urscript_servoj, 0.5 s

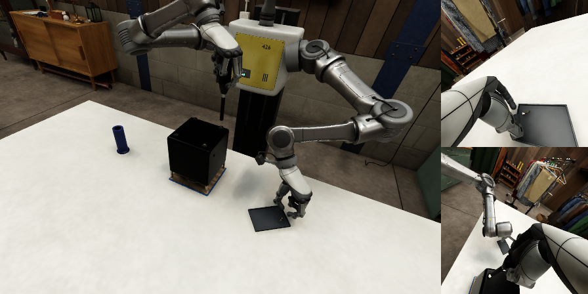R joints 84 41 -41 116 91 -82 23, 541 37 353, -1 0 -100, 34 94 0, 27, tips 15 27 134, 26 69 135, 8 70 135, -12 47 60. L joints 59 59 -74 116 43 -102 141, 636 315 32, 13 -5 -99, -36 -93 0, 4, tips 17 -36 122, 19 -65 124, 7 -47 80, -11 -43 71. Torso joints 615. Base. Camera 1117 276 599, -73 -30 -62, -43 90 7
servoj([1.4719, 0.7082, -0.7215, 2.0198, 1.5864, -1.4398, 0.4047]) # right
rq_move(189) # right
set_thumb([0.015, 0.027, 0.134]) # right
set_index([0.026, 0.069, 0.135]) # right
set_middle([0.008, 0.070, 0.135]) # right
set_ring([-0.012, 0.047, 0.060]) # right
servoj([1.0263, 1.0355, -1.2944, 2.0199, 0.7509, -1.7760, 2.4567]) # left
rq_move(246) # left
set_thumb([0.017, -0.036, 0.122]) # left
set_index([0.019, -0.065, 0.124]) # left
set_middle([0.007, -0.047, 0.080]) # left
set_ring([-0.011, -0.043, 0.071]) # left
set_torso([0.615])
set_base([0.000, 0.000, 0.0000])

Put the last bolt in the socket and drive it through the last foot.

servoj([1.4737, 0.7083, -0.7206, 2.0189, 1.5879, -1.4409, 0.4051]) # right
rq_move(226) # right
set_thumb([0.008, 0.057, 0.123]) # right
set_index([0.024, 0.057, 0.131]) # right
set_middle([0.006, 0.056, 0.130]) # right
servoj([1.0236, 0.9970, -1.3053, 1.9567, 0.7319, -1.7518, 2.4431]) # left
rq_move(245) # left
set_index([0.019, -0.065, 0.123]) # left
set_base([0.000, 0.000, -0.0002])
